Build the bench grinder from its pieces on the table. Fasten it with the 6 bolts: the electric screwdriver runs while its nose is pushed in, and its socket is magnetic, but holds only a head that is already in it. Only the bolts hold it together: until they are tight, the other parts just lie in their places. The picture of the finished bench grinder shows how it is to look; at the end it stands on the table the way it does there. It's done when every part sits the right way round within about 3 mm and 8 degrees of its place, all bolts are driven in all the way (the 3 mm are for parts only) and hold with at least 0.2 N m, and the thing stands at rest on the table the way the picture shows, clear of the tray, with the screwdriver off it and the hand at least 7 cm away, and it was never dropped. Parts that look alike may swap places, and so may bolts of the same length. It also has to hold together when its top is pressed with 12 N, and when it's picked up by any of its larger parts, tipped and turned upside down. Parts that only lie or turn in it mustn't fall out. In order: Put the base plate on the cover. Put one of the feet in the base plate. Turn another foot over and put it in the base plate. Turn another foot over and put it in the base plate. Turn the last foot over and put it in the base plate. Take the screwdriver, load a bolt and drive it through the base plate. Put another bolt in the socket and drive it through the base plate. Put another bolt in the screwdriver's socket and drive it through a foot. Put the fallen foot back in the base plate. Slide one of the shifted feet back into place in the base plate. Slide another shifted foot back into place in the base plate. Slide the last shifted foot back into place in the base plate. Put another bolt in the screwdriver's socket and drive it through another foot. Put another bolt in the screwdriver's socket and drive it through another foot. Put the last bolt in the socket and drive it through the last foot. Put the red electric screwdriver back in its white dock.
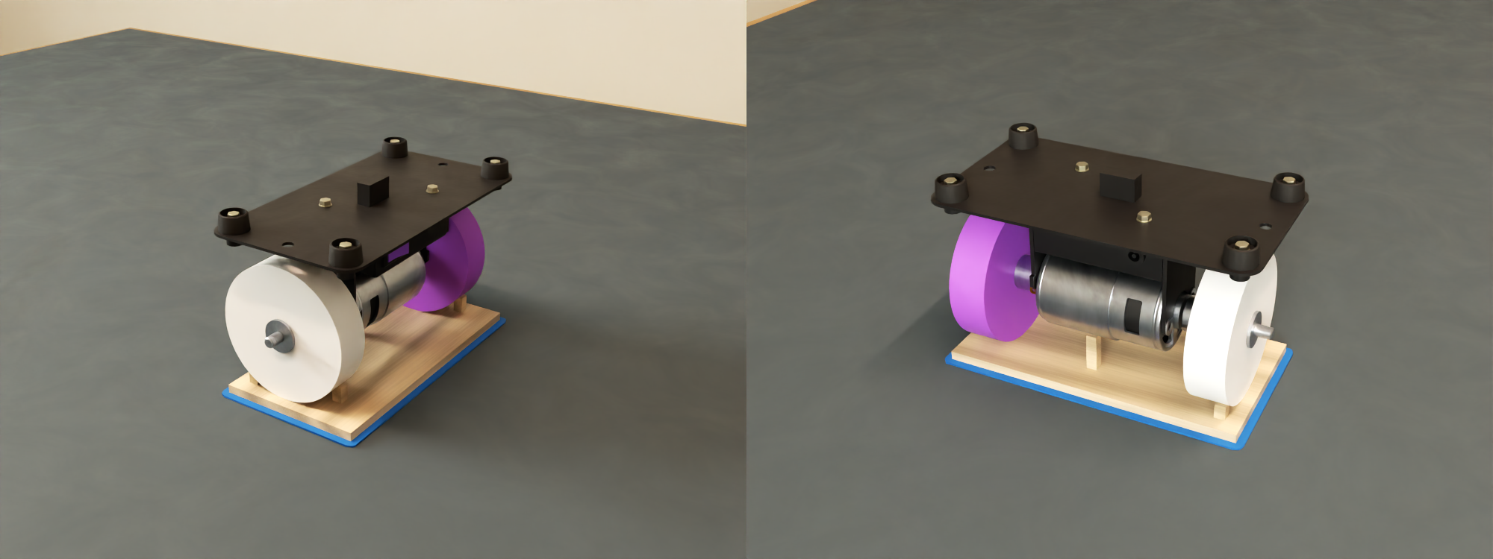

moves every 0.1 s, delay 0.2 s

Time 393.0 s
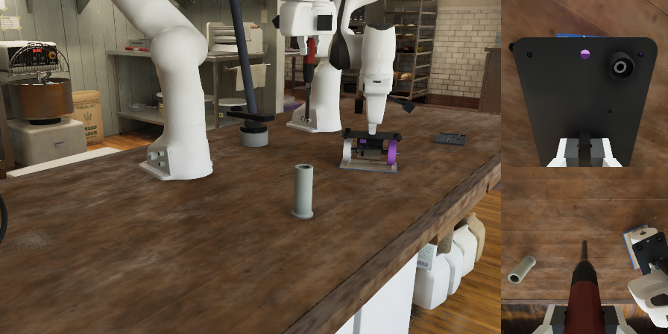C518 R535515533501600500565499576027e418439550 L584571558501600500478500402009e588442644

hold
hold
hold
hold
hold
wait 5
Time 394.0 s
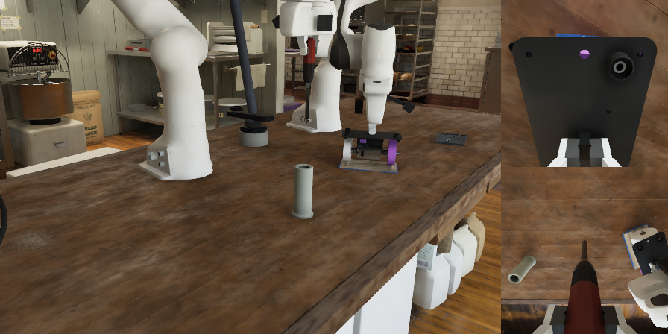C518 R535515533501600500565499576027e418439550 L584571558501600500478500402007e588442644

hold
hold
hold
hold
hold
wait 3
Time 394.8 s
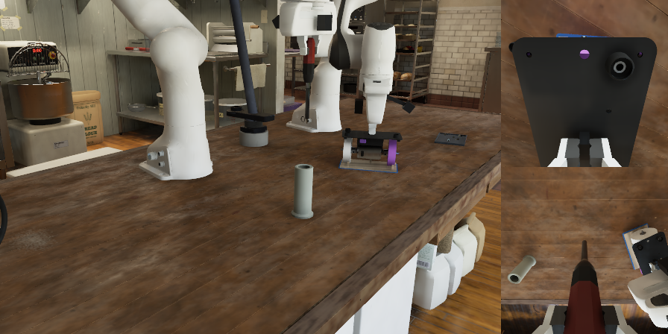C518 R535515533501600500565499576027e418439550 L584571558501600500478500402007e588442644

hold
hold
hold
hold
hold
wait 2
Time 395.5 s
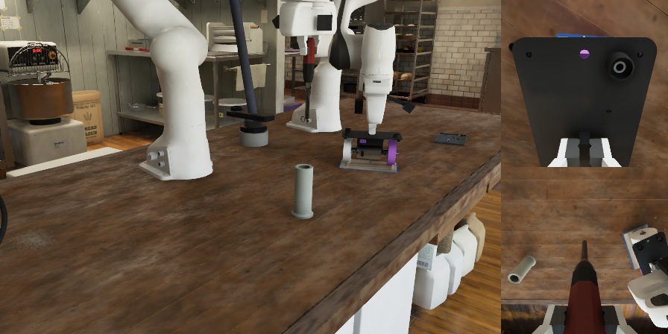C518 R535515533501600500565499576027e418439550 L584571558501600500478500402007e588442644

hold
L499500500500503500500
L499499499500506500500
L499499499500505500500
hold
L500499500500501500500
L500499500
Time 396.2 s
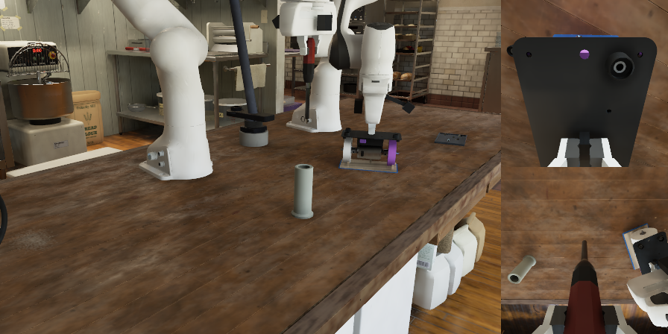C518 R535515533501600500565499576027e418439550 L584571558501600500473500404007e588442644

hold
hold
hold
hold
hold
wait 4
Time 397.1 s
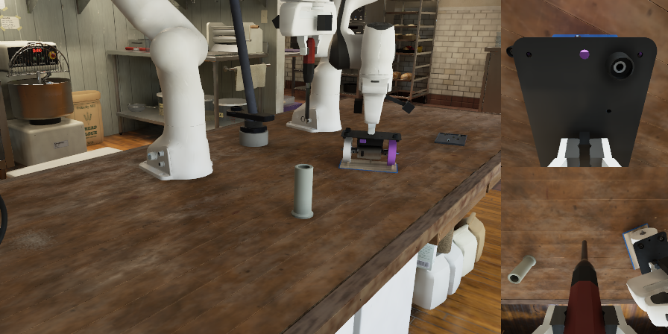C518 R535515533501600500565499576027e418439550 L584571558501600500472500404007e588442644

hold
hold
hold
hold
hold
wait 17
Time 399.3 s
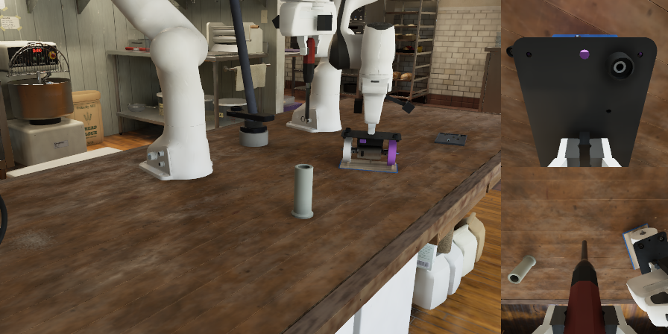C518 R535515533501600500565499576027e418439550 L584571558501600500472500404007e588442644

hold
hold
hold
hold
hold
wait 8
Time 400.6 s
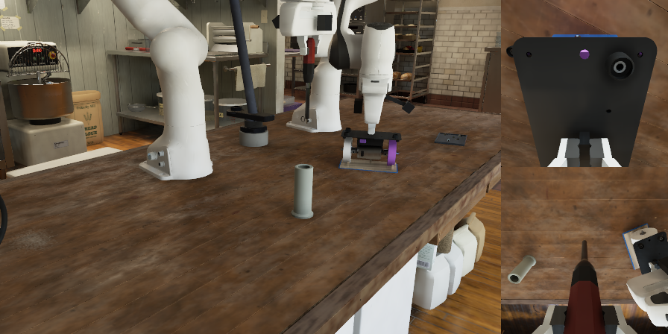C518 R535515533501600500565499576027e418439550 L584571558501600500472500404007e588442644

hold
hold
hold
hold
hold
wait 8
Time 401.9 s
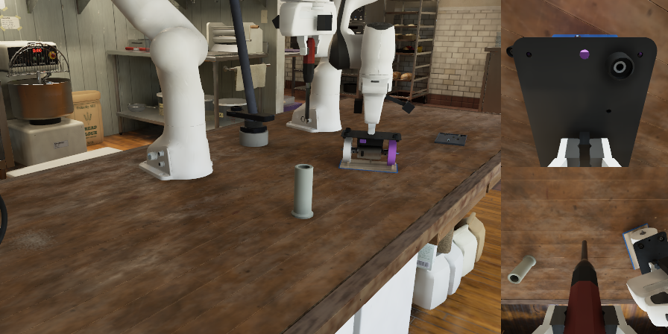C518 R535515533501600500565499576027e418439550 L584571558501600500472500404007e588442644

hold
hold
hold
hold
L499500500
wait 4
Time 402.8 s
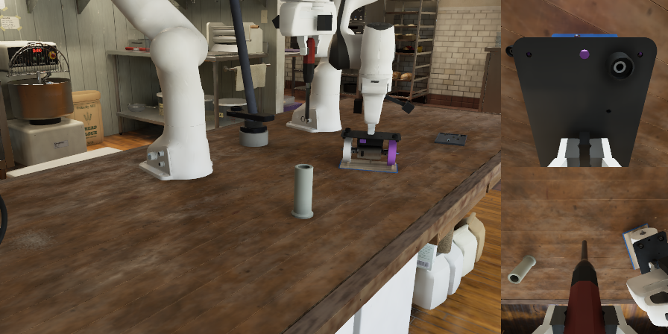C518 R535515533501600500565499576027e418439550 L584571558501600500472500404007e588442644

hold
hold
hold
hold
hold
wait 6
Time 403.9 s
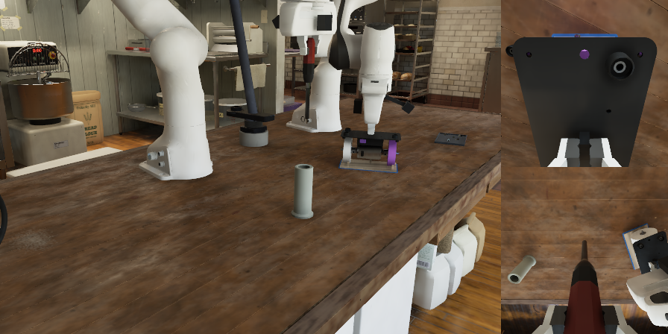C518 R535515533501600500565499576027e418439550 L584571558501600500472500404007e588442644

hold
hold
hold
hold
hold
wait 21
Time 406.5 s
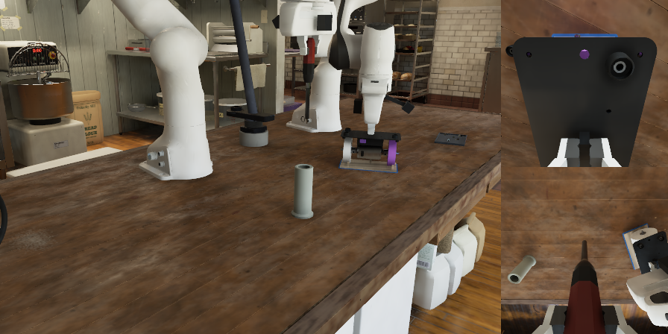C518 R535515533501600500565499576027e418439550 L584571558501600500472500404007e588442644

hold
hold
hold
hold
hold
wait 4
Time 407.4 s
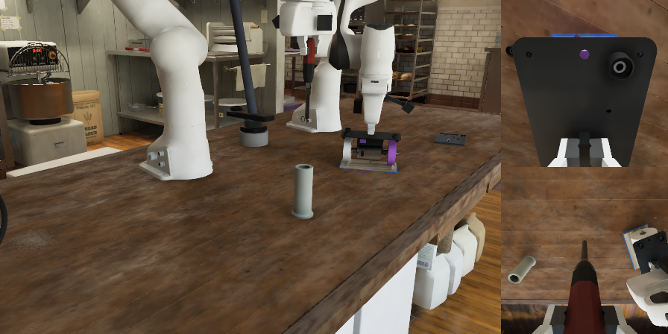C518 R535515533501600500565499576027e418439550 L584571558501600500472500404007e588442644

hold
hold
hold
hold
hold
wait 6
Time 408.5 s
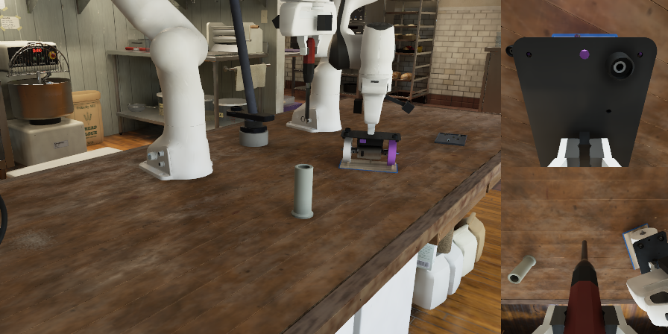C518 R535515533501600500565499576027e418439550 L584571558501600500472500404007e588442644

hold
hold
hold
hold
hold
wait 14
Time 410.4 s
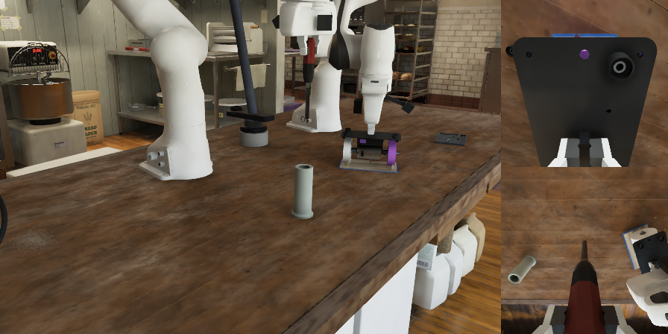C518 R535515533501600500565499576027e418439550 L584571558501600500472500404007e588442644

hold
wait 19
L500500500500500500517
hold
hold
hold
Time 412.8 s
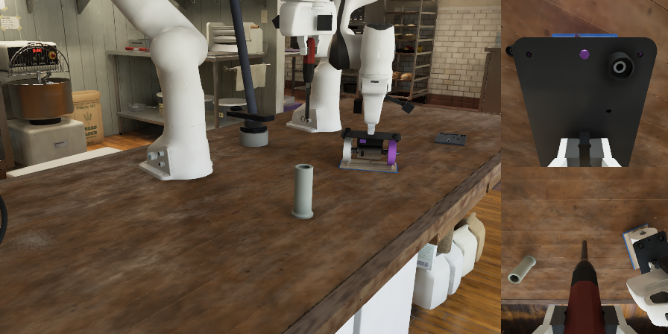C518 R535515533501600500565499576027e418439550 L584571558501600500472500404007e588442644

hold
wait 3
L500498500
L500493500
R502499500 L501485501500499500497
R507500502 L506475503500497500500
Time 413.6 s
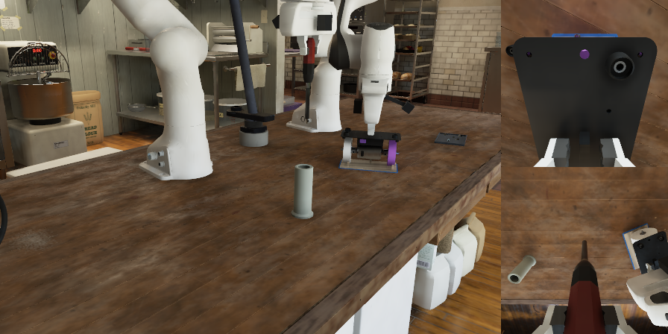C518 R535515533501600500565499576027e418439550 L584571558501600500472500404024e588442644

R515500505 L515470509500493500500
R526500509 L526476521500490500497
R537499512 L535485529500487500500
R545498516 L538493531501485501497
R549496518 L537498529501484500500
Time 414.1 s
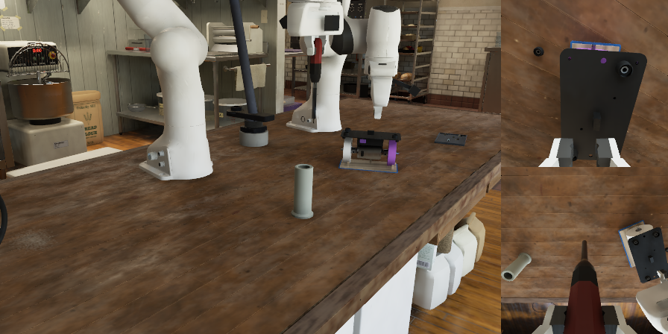C518 R541515534501600500565499576027e424436549 L590559562501600500481500402018e581436654

R550495518 L537502529501483500497
R551494518 L537503529500482500500
R552495518 L538504529500481500500
R552500518 L537506529501481499500
R548510517 L536507528501481499500
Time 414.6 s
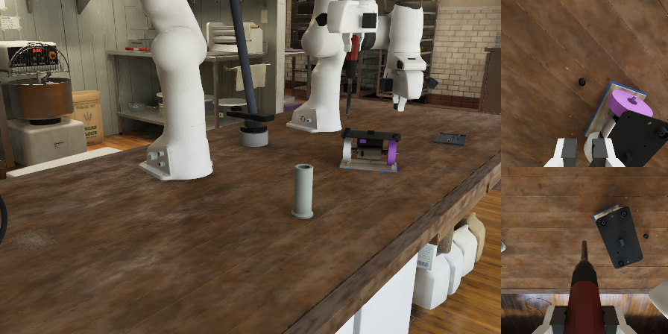C518 R566513543500600500565500576027e450431547 L609558578500600500511500401012e578433663

R540519514 L535508528500481500500
R525526509 L535510529500480500503
R512526504 L535511529501480500500
R503520501 L535511526501481500500
R500512500 L534510525500481499497
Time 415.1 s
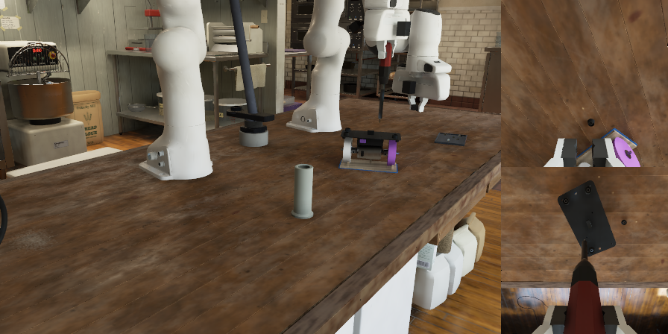C518 R588520551500600500565500576027e474433546 L629562593500600500545500411013e581433665

L534511526500481499500
R499501499 L534511527500481499500
L535513528500482500500
L536515528500482500500
L535519528500483500500
